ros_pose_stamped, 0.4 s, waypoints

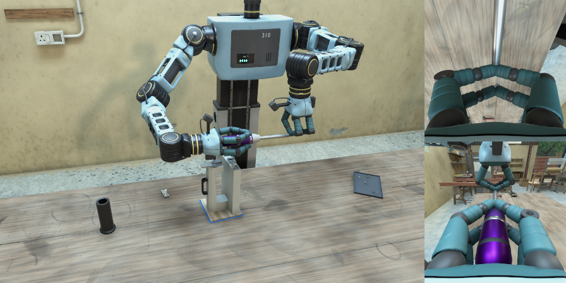R 518 -159 274, 2 100 1, 100 -2 0, 0, tips 20 -6 129, 19 5 131, -19 10 129, -19 -11 130. L 522 0 266, 0 5 -100, -100 -2 0, 0, tips 19 5 108, 19 -4 109, -19 -5 109, -19 5 109. Base. Camera 1327 -441 709, -87 19 -46, 22 98 0
right_pose: {position: {x: 0.5178, y: -0.1595, z: 0.2740}, orientation: {x: -0.501, y: -0.491, z: -0.511, w: 0.497}}
right_gripper: {position: 0.0000}
right_thumb: {thumb_x: 0.0197, thumb_y: -0.0063, thumb_z: 0.1293}
right_index: {index_x: 0.0186, index_y: 0.0049, index_z: 0.1306}
right_middle: {middle_x: -0.0186, middle_y: 0.0097, middle_z: 0.1291}
right_ring: {ring_x: -0.0186, ring_y: -0.0111, ring_z: 0.1302}
left_pose: {position: {x: 0.5216, y: 0.0000, z: 0.2663}, orientation: {x: -0.713, y: 0.701, z: 0.016, w: 0.018}}
left_gripper: {position: 0.0000}
left_thumb: {thumb_x: 0.0186, thumb_y: 0.0046, thumb_z: 0.1085}
left_index: {index_x: 0.0186, index_y: -0.0041, index_z: 0.1087}
left_middle: {middle_x: -0.0186, middle_y: -0.0052, middle_z: 0.1088}
left_ring: {ring_x: -0.0186, ring_y: 0.0054, ring_z: 0.1087}
base: {forward: 0.0000, left: 0.0000, turn_left: 0.000}

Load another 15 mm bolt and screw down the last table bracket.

right_pose: {position: {x: 0.5178, y: -0.1586, z: 0.2746}, orientation: {x: -0.502, y: -0.491, z: -0.511, w: 0.496}}
right_thumb: {thumb_x: 0.0188, thumb_y: 0.0014, thumb_z: 0.1259}
right_index: {index_x: 0.0186, index_y: -0.0102, index_z: 0.1226}
right_middle: {middle_x: -0.0186, middle_y: -0.0024, middle_z: 0.1245}
right_ring: {ring_x: -0.0186, ring_y: 0.0030, ring_z: 0.1242}
left_pose: {position: {x: 0.5213, y: -0.0009, z: 0.2665}, orientation: {x: -0.713, y: 0.701, z: 0.016, w: 0.018}}
left_gripper: {position: 0.0073}
left_thumb: {thumb_x: 0.0186, thumb_y: 0.0127, thumb_z: 0.1094}
left_index: {index_x: 0.0186, index_y: -0.0106, index_z: 0.1091}
left_middle: {middle_x: -0.0186, middle_y: -0.0107, middle_z: 0.1093}
left_ring: {ring_x: -0.0186, ring_y: 0.0105, ring_z: 0.1092}
